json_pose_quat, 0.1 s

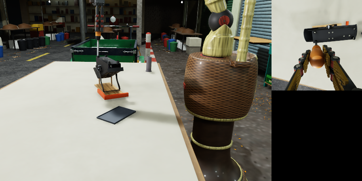R 709 0 339, 4 4 -100, -41 91 2, 36. Base. Camera 454 1289 400, 3 -95 -31, -100 -3 1
{"arm": {"position": [0.709, 0.000, 0.339], "rotation": [0.022, -0.210, 0.977, 0.017], "gripper": 0.036}, "base": [0.000, 0.000, 0.000]}

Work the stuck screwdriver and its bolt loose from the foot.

{"arm": {"position": [0.707, 0.001, 0.332], "rotation": [0.008, -0.210, 0.978, 0.019], "gripper": 0.020}}
